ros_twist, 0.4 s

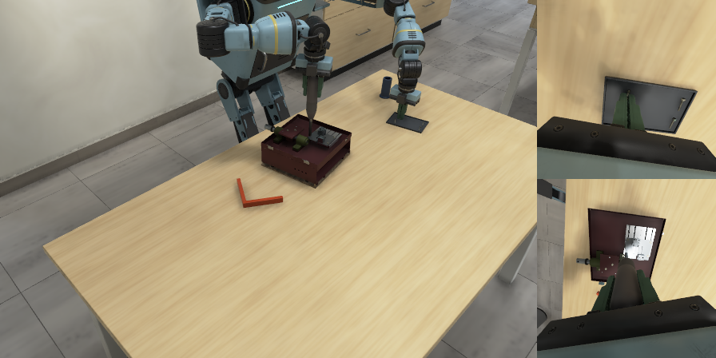R 460 -244 1038, 1 0 -100, 87 49 0, 36. L 540 245 775, 0 0 -100, 99 14 0, 2. Base. Camera 1332 -1324 1768, -55 55 -62, 71 70 0

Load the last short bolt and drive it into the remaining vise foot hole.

right_twist: {linear: {x: 0.000, y: 0.001, z: -0.001}, angular: {x: 0.00, y: 0.00, z: 0.00}}
right_gripper: {position: 0.000}
left_twist: {linear: {x: 0.000, y: 0.000, z: 0.000}, angular: {x: 0.00, y: 0.00, z: 0.00}}
left_gripper: {position: 0.000}
cmd_vel: {linear: {x: 0.000, y: 0.000}, angular: {z: 0.000}}
